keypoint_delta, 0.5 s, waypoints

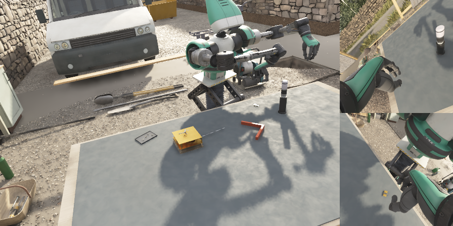R 474 627 1418, -4 99 -13, -68 7 73, 22, tips 17 21 106, 17 72 108, 6 44 74, -10 40 66, -21 39 60. L 789 538 1493, -1 100 0, -25 0 97, 12, tips 15 -34 124, 24 -60 125, 6 -60 125, -10 -40 66, -21 -39 60. Base. Camera 1563, -7 47 88, 99 14 0

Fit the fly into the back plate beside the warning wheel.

R504653531487498485469493479t500500500i500500501m500500500l500500500 L500500500499499504501499495t500500500i500500501m500501500r500500500l500500500
